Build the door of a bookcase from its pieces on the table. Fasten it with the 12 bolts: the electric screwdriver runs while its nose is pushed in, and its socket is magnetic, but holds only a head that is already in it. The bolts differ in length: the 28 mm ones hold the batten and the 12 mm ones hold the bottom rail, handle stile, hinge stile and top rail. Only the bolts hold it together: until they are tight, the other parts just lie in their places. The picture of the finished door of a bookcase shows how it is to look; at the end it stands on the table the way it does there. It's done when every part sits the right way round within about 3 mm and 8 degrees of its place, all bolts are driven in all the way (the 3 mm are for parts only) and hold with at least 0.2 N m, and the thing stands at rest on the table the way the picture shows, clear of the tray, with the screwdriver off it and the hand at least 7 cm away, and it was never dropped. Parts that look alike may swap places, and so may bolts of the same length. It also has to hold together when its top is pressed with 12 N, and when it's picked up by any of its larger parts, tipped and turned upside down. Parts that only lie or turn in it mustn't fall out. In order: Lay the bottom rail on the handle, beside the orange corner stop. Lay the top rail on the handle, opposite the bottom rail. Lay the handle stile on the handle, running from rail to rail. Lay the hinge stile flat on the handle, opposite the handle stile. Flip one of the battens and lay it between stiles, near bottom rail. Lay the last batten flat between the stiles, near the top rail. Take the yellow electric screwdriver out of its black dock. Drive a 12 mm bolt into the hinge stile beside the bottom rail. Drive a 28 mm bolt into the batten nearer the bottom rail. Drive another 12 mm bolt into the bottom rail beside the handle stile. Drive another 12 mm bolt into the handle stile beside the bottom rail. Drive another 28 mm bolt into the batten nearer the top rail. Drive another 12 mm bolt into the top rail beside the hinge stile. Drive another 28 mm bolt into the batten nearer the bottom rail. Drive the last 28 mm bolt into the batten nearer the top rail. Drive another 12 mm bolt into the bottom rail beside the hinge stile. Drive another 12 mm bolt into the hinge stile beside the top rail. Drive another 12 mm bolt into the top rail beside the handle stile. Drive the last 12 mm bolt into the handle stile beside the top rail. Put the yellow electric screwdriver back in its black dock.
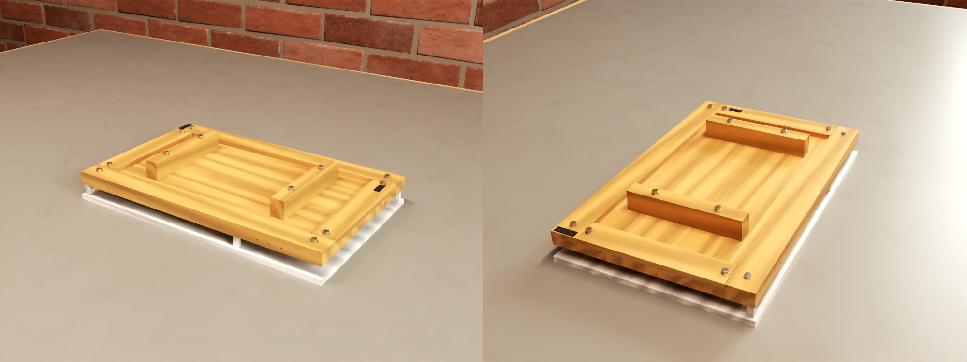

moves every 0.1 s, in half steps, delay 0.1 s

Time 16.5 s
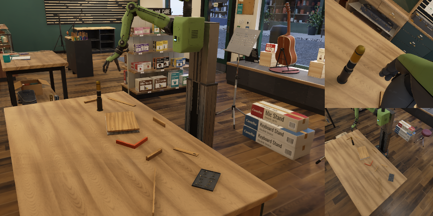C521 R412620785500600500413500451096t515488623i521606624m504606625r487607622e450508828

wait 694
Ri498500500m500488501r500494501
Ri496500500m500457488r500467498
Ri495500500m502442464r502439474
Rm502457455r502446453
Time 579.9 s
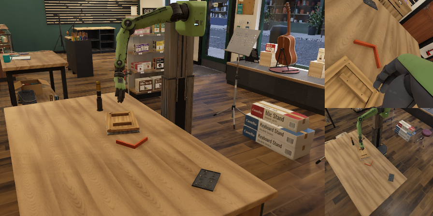C521 R439640673475597499530507405034t515522625i524571625m506571625r490540566e449533739

R545440425488496533500
R546436433488498533500
R547430440485498532500
R546426444483498533500
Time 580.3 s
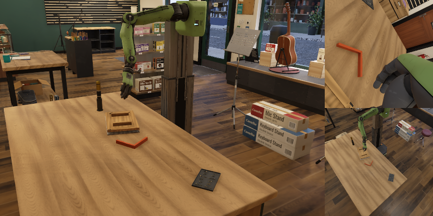C521 R448627657453588491531507405034t515522625i524571625m506571625r490540566e452524726

R545424451483498533500e521464457
R545420456483498533500
R542416459482496531500e512482478
R541412462482496531500e508486488
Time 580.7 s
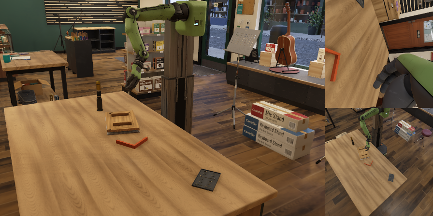C521 R456611646434573480532503405034t515522625i524571625m506571625r490540566e457516717

R536412468482498529500
R536412466484496528500
R534414462485494528500
R533414458486492529500
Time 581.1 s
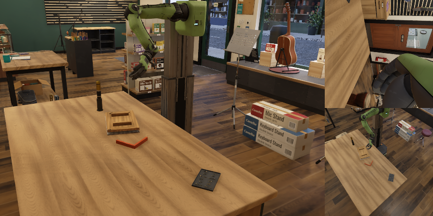C521 R464593638422554470534498406034t515522625i524571625m506571625r490540566e460510712

R532414457485492528500
R531416455487490527500
R529416454487490527500
R528420452489490526500
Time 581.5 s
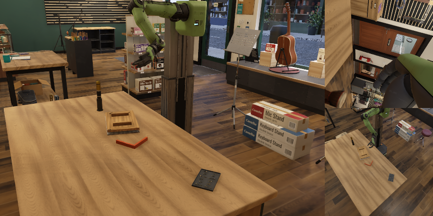C521 R470574629415535461541496409034t515522625i524571625m506571625r490540566e467501705

R529422449489490526500
R530422447489490526500
R531426450491490525500
R532430457492490523500
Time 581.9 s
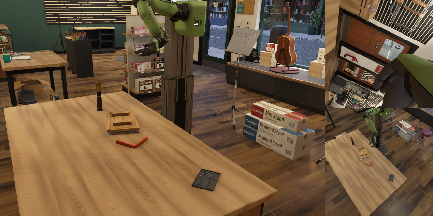C521 R476557618413515452548497412034t515522625i524571625m506571625r490540566e475493699

R527442465494492518500
R522454474495494515500
R513474484
hold
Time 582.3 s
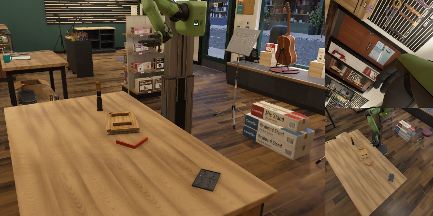C521 R481544611415501447553500415034t515522625i524571625m506571625r490540566e481487697

R501498497
hold
hold
hold
R503500501 B497500500
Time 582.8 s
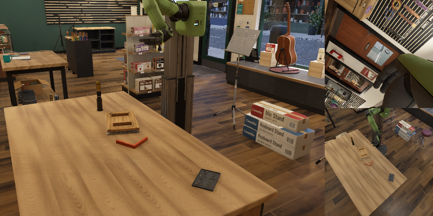C521 R482543609415500447553500415034t515522625i524571625m506571625r490540566e482486696

B492500500
B485500500
B478500500
B471500500
